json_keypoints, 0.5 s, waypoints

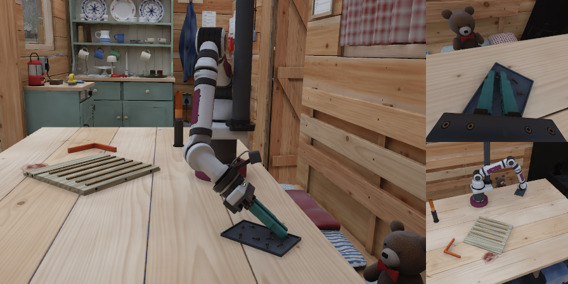R -65 465 780, -73 24 -64, 32 95 0, 11. Camera 188 1221 1149, -13 -97 -22, -99 12 2
{"arm": {"points": [22.3, 435.8, 856.6, -69.9, 450.3, 779.5, -60.0, 479.8, 779.5]}}

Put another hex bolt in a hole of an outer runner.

{"arm": {"points": [22.0, 436.0, 853.7, -68.3, 455.8, 776.5, -61.8, 474.9, 776.5]}}
